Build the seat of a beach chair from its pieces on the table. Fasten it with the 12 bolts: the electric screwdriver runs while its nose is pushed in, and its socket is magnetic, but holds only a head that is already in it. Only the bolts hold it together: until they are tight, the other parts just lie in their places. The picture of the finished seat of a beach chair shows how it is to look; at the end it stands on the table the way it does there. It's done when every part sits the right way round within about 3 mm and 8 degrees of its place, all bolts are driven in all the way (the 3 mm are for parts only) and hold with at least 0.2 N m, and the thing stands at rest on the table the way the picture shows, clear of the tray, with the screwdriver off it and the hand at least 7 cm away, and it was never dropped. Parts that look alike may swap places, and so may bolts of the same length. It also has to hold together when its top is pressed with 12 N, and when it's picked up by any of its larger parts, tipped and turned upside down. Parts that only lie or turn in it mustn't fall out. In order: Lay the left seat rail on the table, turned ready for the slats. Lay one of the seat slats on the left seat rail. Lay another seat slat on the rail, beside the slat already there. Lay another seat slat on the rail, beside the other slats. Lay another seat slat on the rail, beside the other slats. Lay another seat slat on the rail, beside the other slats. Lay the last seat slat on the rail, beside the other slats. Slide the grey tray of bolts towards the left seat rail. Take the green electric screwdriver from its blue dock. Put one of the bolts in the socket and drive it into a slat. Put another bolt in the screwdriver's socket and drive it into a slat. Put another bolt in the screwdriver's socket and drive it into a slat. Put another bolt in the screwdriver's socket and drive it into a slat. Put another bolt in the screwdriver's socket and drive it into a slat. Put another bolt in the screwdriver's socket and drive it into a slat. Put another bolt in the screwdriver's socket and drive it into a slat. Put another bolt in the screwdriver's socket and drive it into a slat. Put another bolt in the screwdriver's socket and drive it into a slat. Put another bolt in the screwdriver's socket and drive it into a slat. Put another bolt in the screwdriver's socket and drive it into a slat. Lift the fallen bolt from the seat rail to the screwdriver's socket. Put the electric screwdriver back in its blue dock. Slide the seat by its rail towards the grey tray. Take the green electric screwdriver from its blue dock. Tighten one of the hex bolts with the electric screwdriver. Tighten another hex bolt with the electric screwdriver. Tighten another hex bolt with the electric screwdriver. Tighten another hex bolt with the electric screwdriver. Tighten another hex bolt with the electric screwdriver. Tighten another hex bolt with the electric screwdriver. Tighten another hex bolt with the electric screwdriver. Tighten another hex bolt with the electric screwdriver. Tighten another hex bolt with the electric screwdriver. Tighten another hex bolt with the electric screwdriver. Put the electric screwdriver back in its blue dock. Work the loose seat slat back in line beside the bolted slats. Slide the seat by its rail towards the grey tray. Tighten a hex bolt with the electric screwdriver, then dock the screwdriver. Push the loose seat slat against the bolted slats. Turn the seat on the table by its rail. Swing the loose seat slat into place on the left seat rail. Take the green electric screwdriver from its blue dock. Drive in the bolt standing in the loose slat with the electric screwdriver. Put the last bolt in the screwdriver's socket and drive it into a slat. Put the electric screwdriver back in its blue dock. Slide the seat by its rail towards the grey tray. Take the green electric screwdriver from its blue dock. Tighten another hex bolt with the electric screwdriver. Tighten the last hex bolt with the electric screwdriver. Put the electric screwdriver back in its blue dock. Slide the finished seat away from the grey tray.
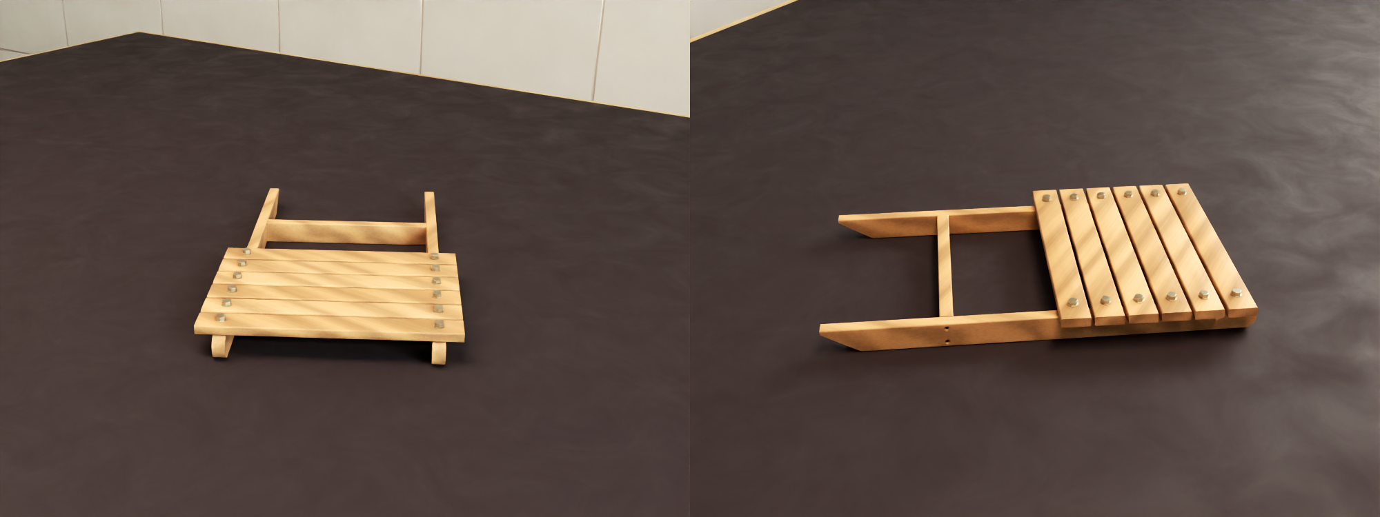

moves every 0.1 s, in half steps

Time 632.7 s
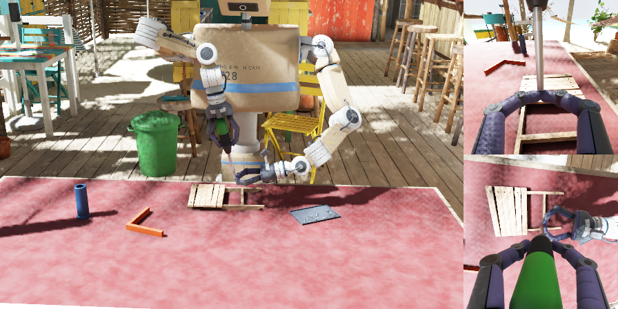C522 R497652647520598499598480495028t500478646i500522646e435563663 L504687646403525505505500600000t500507630i500493631e605643682

R499502503
hold
hold
R499498503
R499496503
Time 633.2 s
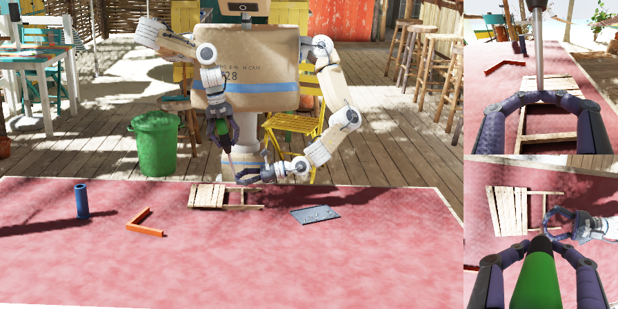C522 R497652647520598499598480495028t500478646i500522646e435563663 L504687646403525505505500600000t500507630i500493631e605643682

R499494503
R500496504
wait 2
R499498503
L499496503
hold
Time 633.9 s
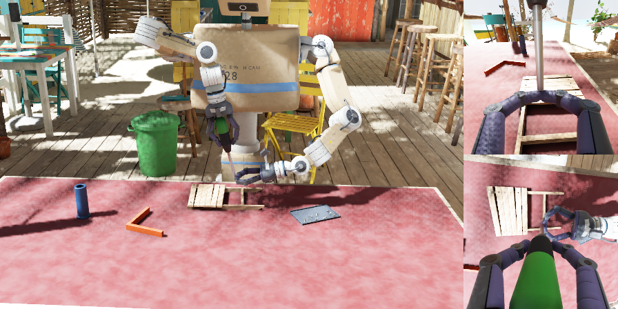C522 R497652647520598499598480495028t500477646i500522646e434562663 L504686646403524505505500600000t500507630i500493631e605643682

Lt500496498i500509494
Li500508494
Lt500497499
Li500507495
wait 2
Lt500498499
hold
R499494503 Li500506495
R499492503
R497488502
R497486502 Li500506496
hold
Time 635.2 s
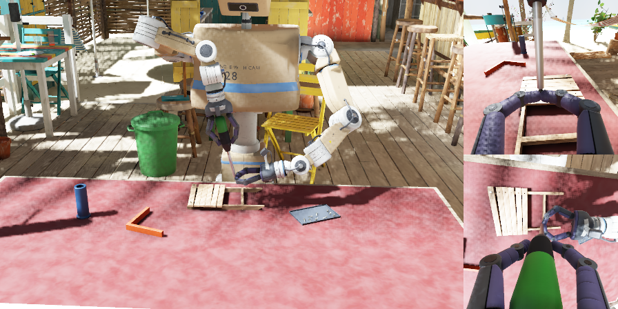C522 R496650647520598499598480495028t500477646i500522646e434562663 L504686646403524505505500600000t500507630i500493631e605643682

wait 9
Li500505496
Li500505497
hold
hold
hold
hold
R497486502
R493472504
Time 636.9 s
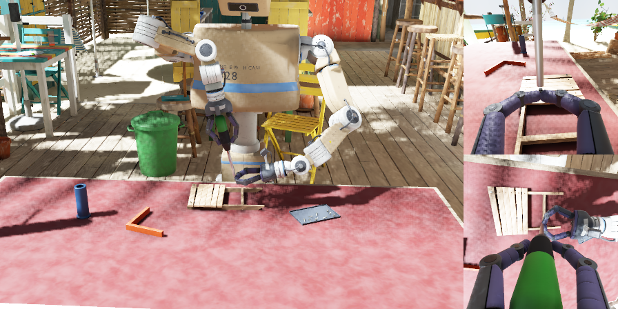C522 R496649647520598499598480495028t500477646i500522646e434561664 L504686646403525505505500600000t500507630i500493631e605643682

R491466505
R490470506 L499498503
R494478506
hold
hold
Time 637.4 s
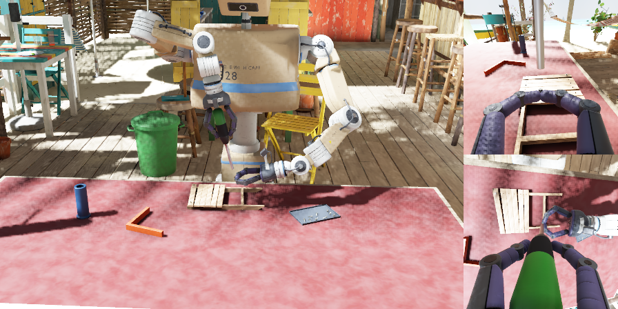C522 R495644647520598498598480495028t500477646i500522646e432558665 L504686646403525505505500600000t500507630i500493631e605643682

hold
hold
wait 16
R501500502
R504512500
R509524499e514514492
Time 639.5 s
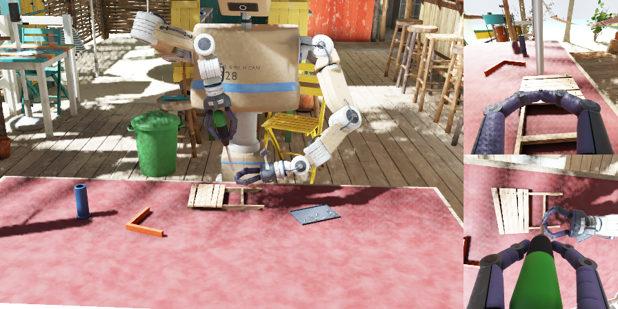C522 R495646647520598499598480495028t500477646i500522646e432559665 L504686646403525505505500600000t500507630i500493631e605643682

R508524502
R505518501
hold
L499496503
hold
hold
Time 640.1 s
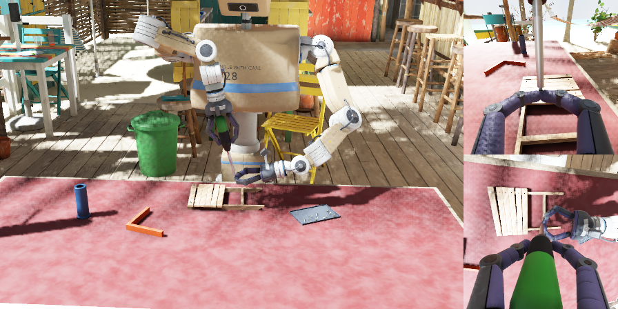C522 R496650647520598499598480495028t500477646i500522646e434561664 L504686646403525505505500600000t500507630i500493631e605643682

hold
R499496503
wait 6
R499496503
R499498503
R501500502
R501502502
hold
R500500504
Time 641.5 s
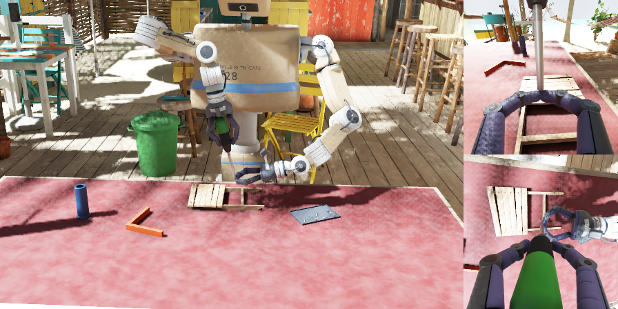C522 R497651647520598499598480495028t500477646i500522646e434562663 L504686646403525505505500600000t500507630i500493631e605643682

R500500504
R501502502
R501504502
R501504502
R499504503
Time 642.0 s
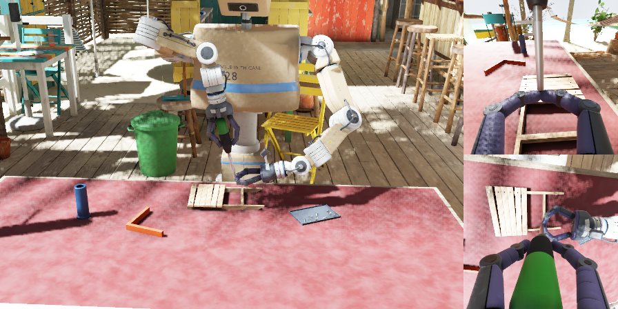C522 R497652647520598499598480495028t500477646i500522646e435563663 L504687646403525505505500600000t500507630i500493631e605643682

R499504503
hold
hold
R501502502
hold
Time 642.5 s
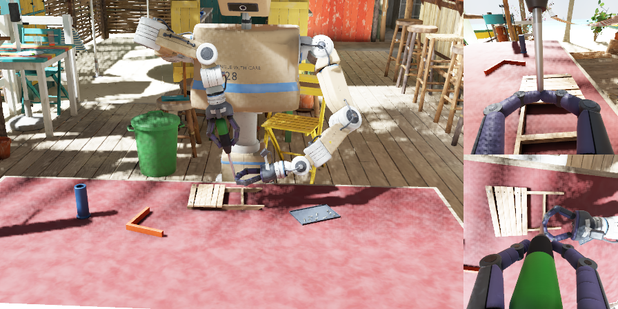C522 R497653647520598499598480495028t500477646i500522646e435563663 L504687646403525505505500600000t500506630i500493631e605643682

hold
R498498504
R498496504
R498496504
R499496503
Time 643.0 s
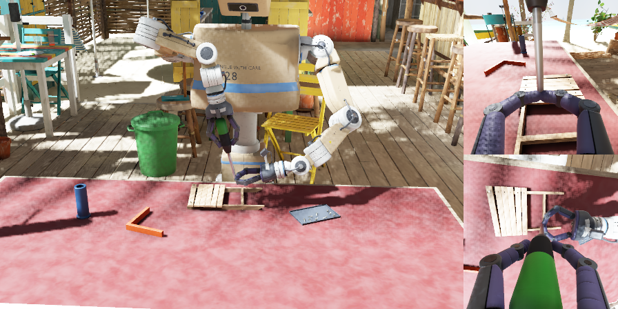C522 R497652647520598499598480495028t500477646i500522646e435563663 L504686646403524505505500600000t500507630i500493631e605643682

hold
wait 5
R499496503 Lt500499499i500503498
R498494504i500460477 Lt500499500i500501500
Lt500502500i500498500
R499494503 Lt500504500i500496500
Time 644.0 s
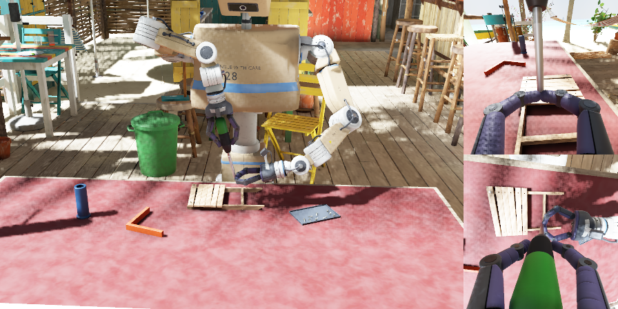C522 R497652647520598499598480495028t500477646i500522646e434563663 L504686646403524505505500600000t500507630i500493631e605643682

R491490508 Lt500508501i500492500
R471486517500500504500 Lt500509500
R450488534501500509500 L508498502t500505500i500496500
R436498558500500516500e477480513 L523496503501500497500t500501499
R434510573500500521500 L537502508500498493500
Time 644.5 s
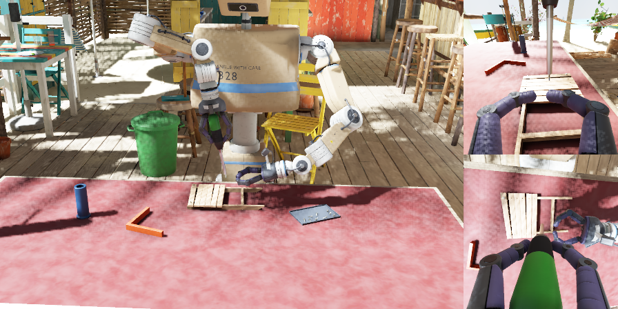C522 R488651653514599499599486495028t500477646i500522646e429560665 L506686646403525505505500600013t500516630i500486631e607643682

R434518578501500522500 L541520518499496491500
R440526572503500521500 L531534526498496489500
R452534558501500518500 L514538529499496491500
R467538540501500513500 L506536527500498493500
R484536521501500509500e521522488 L502530520500498496500
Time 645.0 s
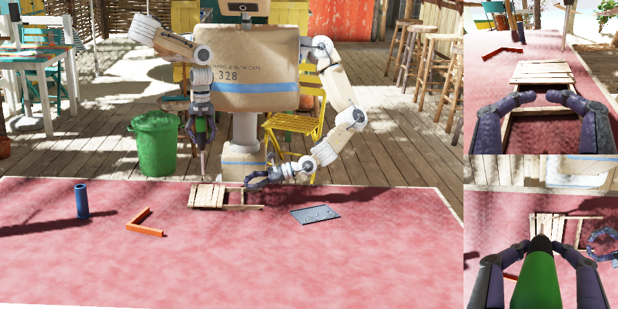C522 R474659669498600499600502495028t500477646i500522646e430561664 L513694651406533502502500600012t500515630i500486631e612645688

R496526509t500527488 L500518512500498496500
R499510503501500502500
hold
R499496503
hold
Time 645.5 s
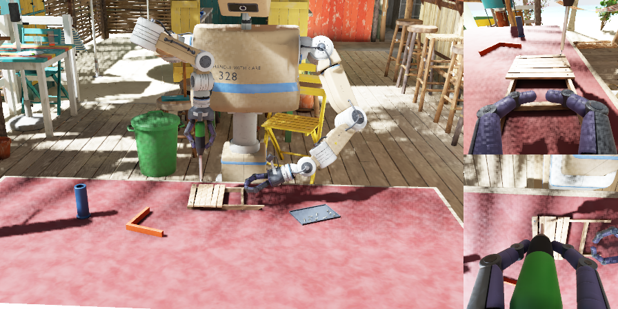C522 R474663670496600500600504495028t500477646i500522646e432564663 L513697652406535501501500600012t500515630i500486631e612646689

hold
hold
hold
hold
hold
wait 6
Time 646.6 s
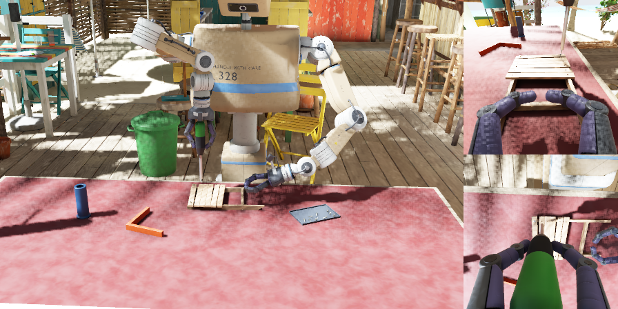C522 R474663670496600500600504495028t500477646i500522646e432564663 L513697652406534501501500600012t500515630i500486631e612646689

hold
hold
hold
hold
hold
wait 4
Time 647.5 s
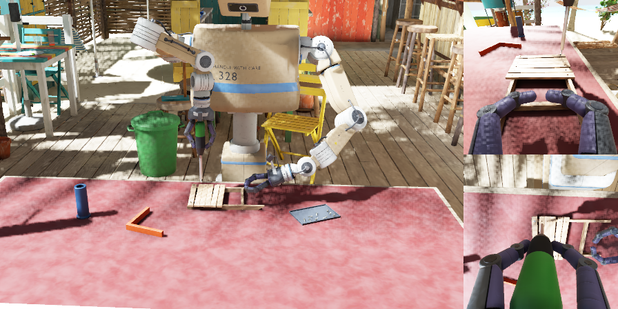C522 R474663670496600500600504495028t500477646i500522646e432564663 L513697652406534501501500600012t500515630i500486631e612646689

hold
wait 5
R498498504
R498506508
R497512511
R498512508
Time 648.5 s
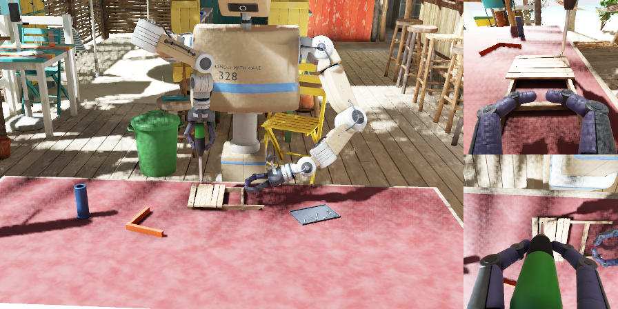C522 R473665671496600500600504495028t500477646i500522646e433565663 L513697652406535501501500600012t500515630i500486631e612646689

R498508504
R499504503
hold
R501496502
hold
hold
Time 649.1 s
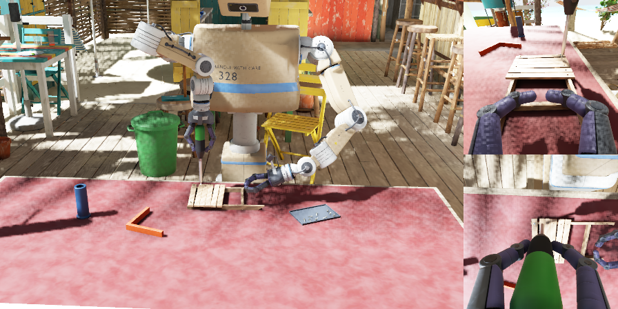C522 R473667671496600500600504495028t500477646i500522646e433567662 L513697652406534501501500600012t500515630i500486631e612646689

hold
hold
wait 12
R498498501
hold
R498498501
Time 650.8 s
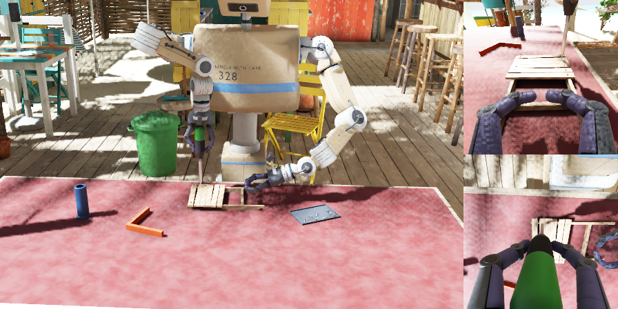C522 R473667671496600500600504495028t500477646i500522646e433567662 L513697652406535501501500600012t500515630i500486631e612646689

R499500503
R499500503
R499500503
hold
R499498503
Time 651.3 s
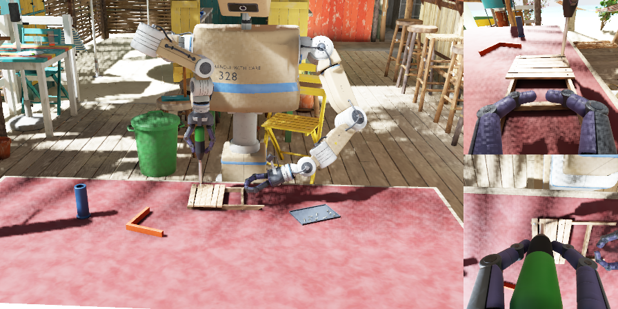C522 R473668671496600500600504495028t500477646i500522646e433568662 L513697652406534501501500600012t500515630i500486631e612646689

hold
hold
hold
hold
hold
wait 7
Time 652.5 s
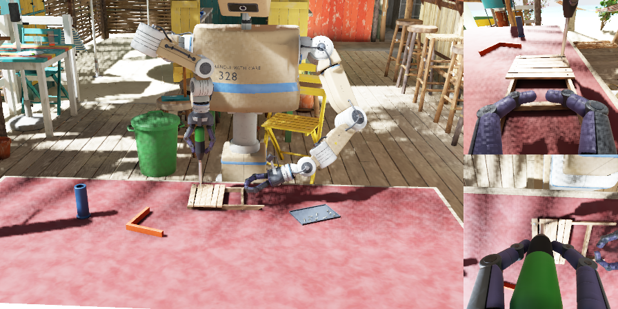C522 R473668671496600500600504495028t500477646i500522646e433568662 L513697652406534501501500600012t500515630i500486631e612646689

hold
hold
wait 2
R498496504
R497498502
R497498502
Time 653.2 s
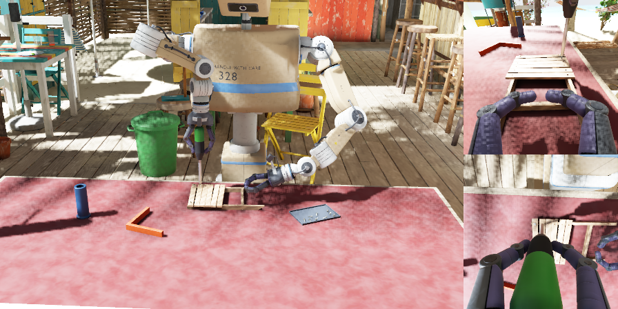C522 R473668671496600500600504495028t500477646i500522646e433568662 L513697652406534501501500600012t500515630i500486631e612646689

R497496502
R496496505
R496498505
R498500504
R499500503
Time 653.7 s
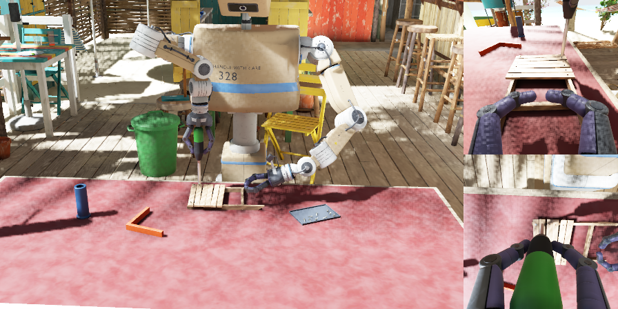C522 R472669671496600500600504495028t500477646i500522646e432569662 L513697652406535501501500600012t500515630i500486631e612646689

R499500503
hold
R501500502
hold
hold
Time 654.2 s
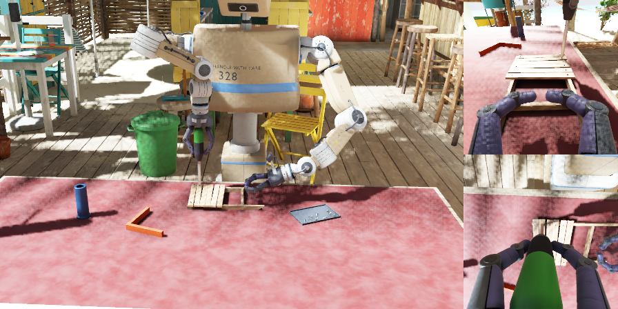C522 R472669671496600500600504495028t500477646i500522646e432569662 L513697652406535501501500600012t500515630i500486631e612646689

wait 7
Ri500460478
hold
hold
hold
hold
hold
hold
R499500503
R499502503
R499504503
R499504503
R499504503
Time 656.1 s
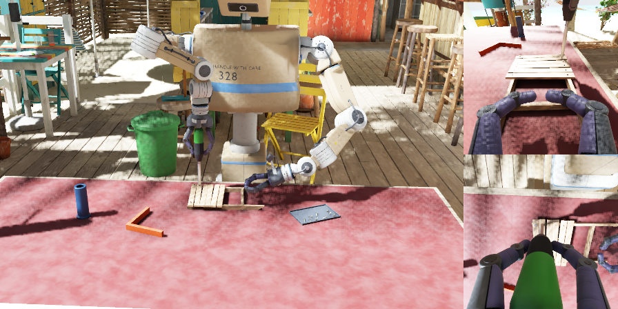C522 R472670671496600500600504495028t500477646i500522646e432570661 L513697652406534501501500600012t500515630i500486631e612646689

hold
hold
R498502501
hold
R498504501
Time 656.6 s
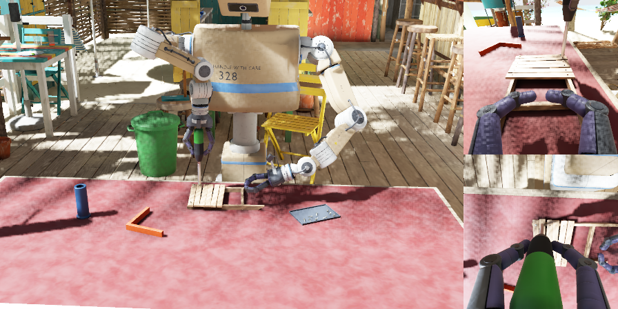C522 R472670671496600500600504495028t500477646i500522646e432570661 L513697652406534501501500600012t500515630i500486631e612646689

hold
hold
Rt500527488
R500504500
hold
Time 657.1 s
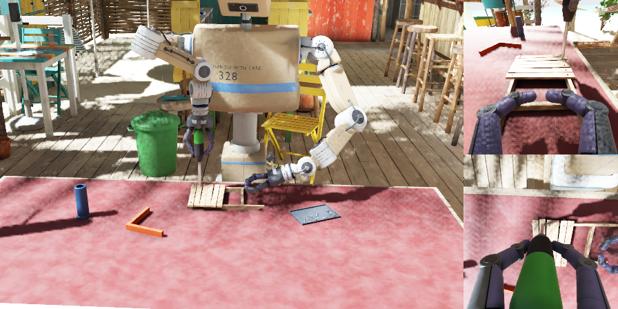C522 R472670671496600500600504495028t500478646i500522646e432570661 L513697652406534501501500600012t500515630i500486631e612646689

R499504503
hold
hold
R498504501
hold
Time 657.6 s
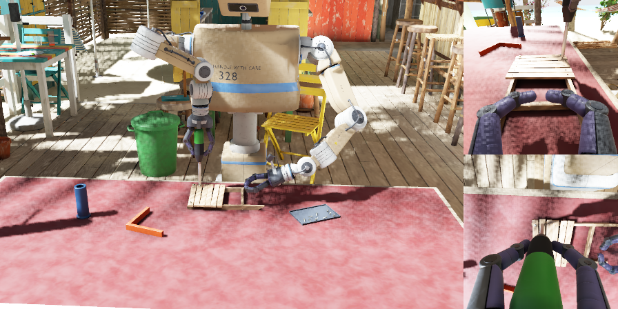C522 R472670671496600500600504495028t500478646i500522646e432570661 L513697652406534501501500600012t500515630i500486631e612646689

hold
R498506504
hold
hold
R498504501
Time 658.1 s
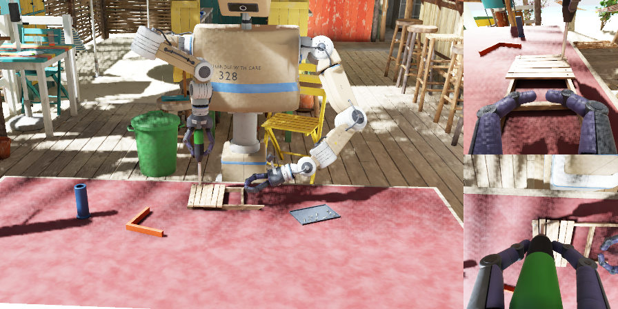C522 R472671671496600500600504495028t500478646i500522646e432571661 L513697652406534501501500600012t500515630i500486631e612646689

R497502502
hold
R499500503
R499500503
hold
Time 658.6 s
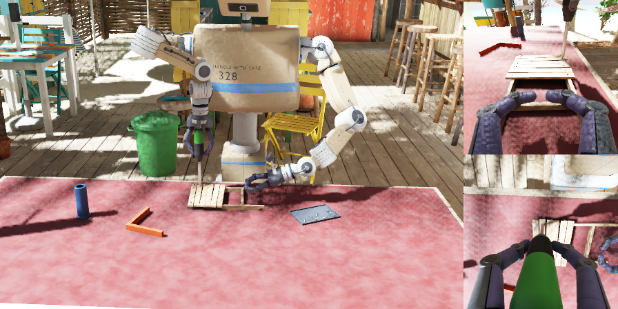C522 R472670671496600500600504495028t500478646i500522646e432570661 L513697652406534501501500600012t500515630i500486631e612646689

R498502501
hold
hold
hold
hold
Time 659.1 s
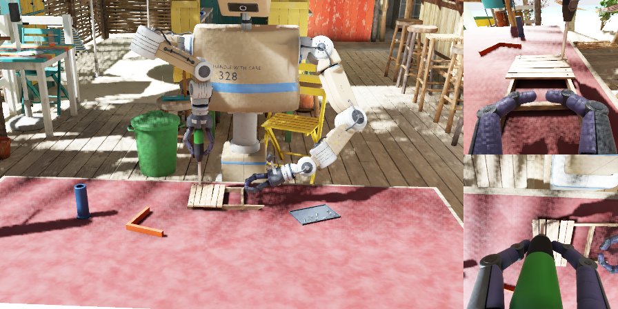C522 R472670671496600500600504495028t500478646i500522646e432570661 L513697652406534501501500600012t500515630i500486631e612646689

hold
hold
hold
hold
hold
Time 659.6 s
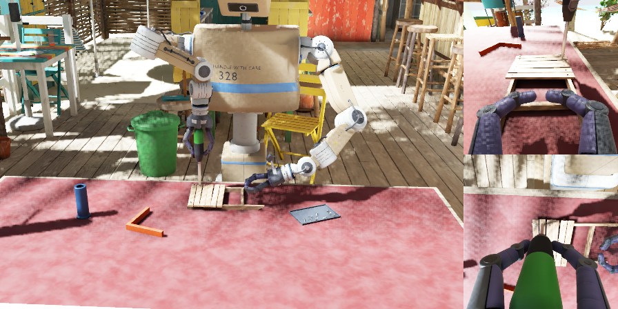C522 R472670671496600500600504495028t500478646i500522646e432570661 L513697652406534501501500600012t500515630i500486631e612646689

hold
hold
hold
hold
hold
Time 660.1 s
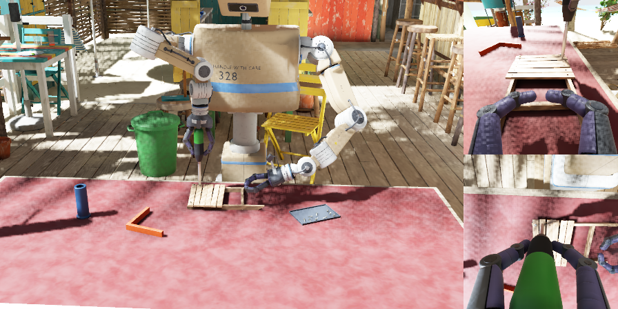C522 R472670671496600500600504495028t500478646i500522646e432570661 L513697652406534501501500600012t500515630i500486631e612646689

hold
hold
hold
hold
hold
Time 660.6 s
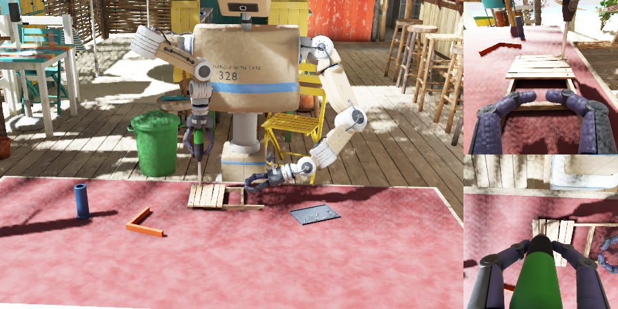C522 R472670671496600500600504495028t500478646i500522646e432570661 L513697652406534501501500600012t500515630i500486631e612646689

hold
hold
hold
hold
R499496503
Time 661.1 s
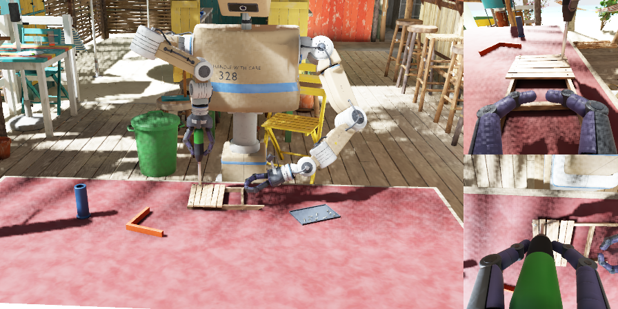C522 R472670671496600500600504495028t500478646i500522646e432570661 L513697652406534501501500600012t500515630i500486631e612646689

R499490503
R498490501
R497492499e499490503
hold
R499496503
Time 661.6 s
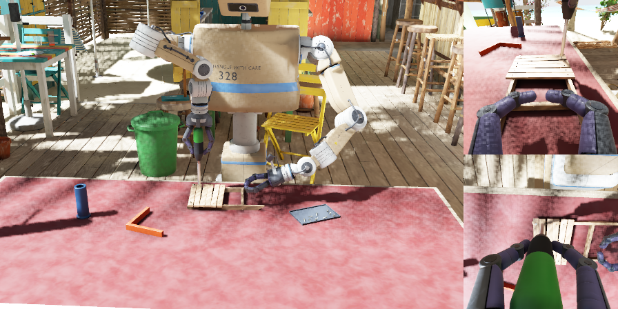C522 R472669671496600500600504495028t500478646i500522646e432568662 L513697652406535501501500600012t500515630i500486631e612645689

hold
R499496503
R498496501
R498498501
hold
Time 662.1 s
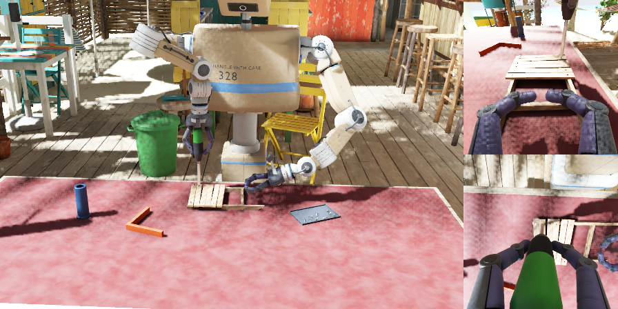C522 R472669671496600500600504495028t500478646i500522646e432569662 L513697652406534501501500600012t500515630i500486631e612645689

R499498503
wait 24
R502494503
hold
hold
hold
R500496504
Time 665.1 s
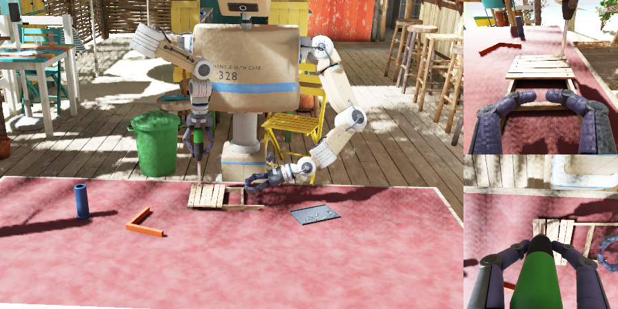C522 R472669671496600500600504495028t500478646i500522646e432569662 L513697652406534501501500600012t500515630i500486631e612645689

R500498504
R499500503
hold
R499498503
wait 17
R500500500
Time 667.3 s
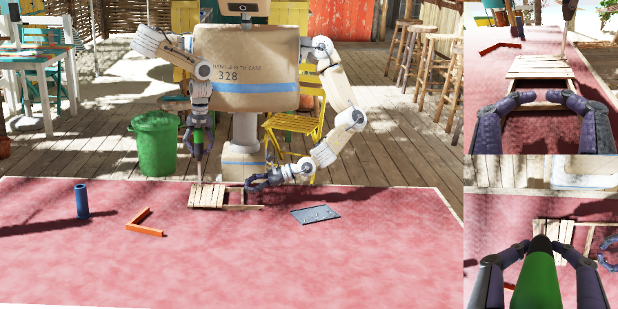C522 R472670671496600499600504495028t500478646i500522646e432569662 L513697652406534501501500600012t500515630i500486631e612645689

R500502500
R499504503
R499504503
hold
R499502503
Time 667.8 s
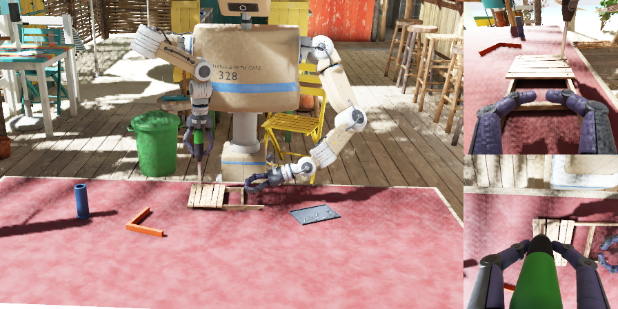C522 R472670671496600500600504495028t500478646i500522646e432570661 L513697652406534501501500600012t500515630i500486631e612645689

R499504503
hold
hold
hold
hold
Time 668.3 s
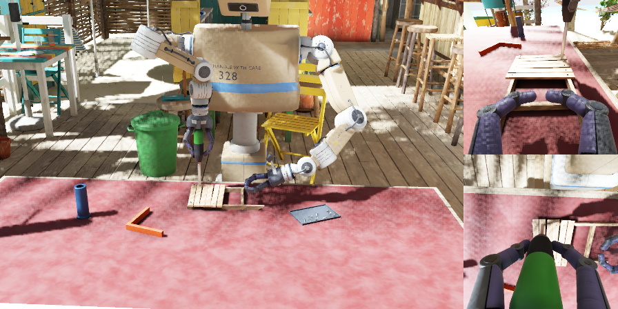C522 R472670671496600499600504495028t500478646i500522646e433570661 L513697652406534501501500600012t500515630i500486631e612645689

hold
R499502503
hold
hold
R499502503
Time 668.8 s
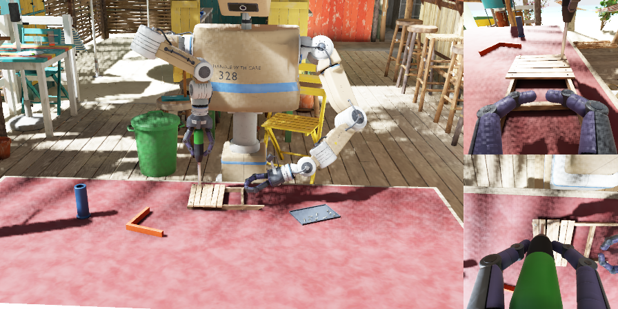C522 R472671671496600499600504495028t500478646i500522646e433570661 L513697652406534501501500600012t500515630i500486631e612645689

hold
hold
R499502503
hold
R498500504
